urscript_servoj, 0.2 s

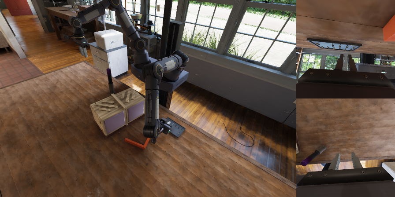R joints 20 18 3 86 -21 71 -11, 453 -399 291, 0 0 -100, 0 -100 0, 36. L joints 1 81 -51 61 11 99 -27, 378 366 45, -86 -5 -51, 6 -100 0, 13. Torso joints 535. Base. Camera 900 605 725, -59 -47 -65, -65 76 5
servoj([0.3487, 0.3158, 0.0599, 1.4992, -0.3706, 1.2408, -0.1900]) # right
rq_move(172) # right
servoj([0.0222, 1.4166, -0.8817, 1.0596, 0.1868, 1.7257, -0.4711]) # left
rq_move(224) # left
set_torso([0.535])
set_base([0.000, 0.000, 0.0000])

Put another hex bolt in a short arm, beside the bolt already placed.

servoj([0.0367, 1.4391, -0.8759, 1.0397, 0.1866, 1.7235, -0.4645]) # left
